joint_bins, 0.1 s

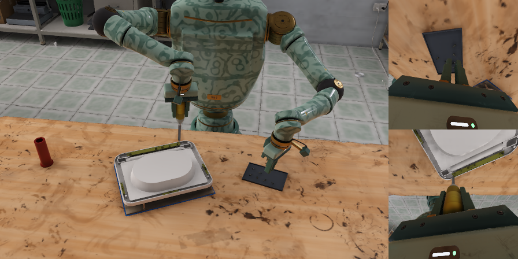R joints 122 25 -115 109 139 -90 86, 417 -104 206, -14 -7 -99, 26 -96 3, 33. L joints 61 40 -58 91 106 -112 -48, 513 224 66, -4 -14 -99, 81 -59 5, 10. Torso joints 285. Base. Camera 1470 75 937, -79 -10 -60, -12 99 0

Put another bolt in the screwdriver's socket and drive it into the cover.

128 128 128 128 128 128 128 0 127 127 128 129 125 125 107 23 128 128 128 128
